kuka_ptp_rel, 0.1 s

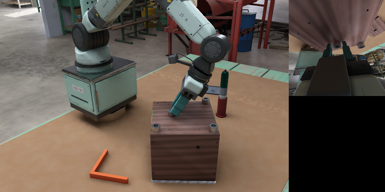R joints 6 47 9 86 -20 75 -18, 463 -81 218, -41 -24 -88, 50 -86 0, 36. Camera 890 -694 634, -61 66 -45, 75 66 -4

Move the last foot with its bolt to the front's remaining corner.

PTP_REL {A1 0.14, A2 -0.06, A3 -0.07, A4 0.51, A5 -0.08, A6 -0.47, A7 -0.01}
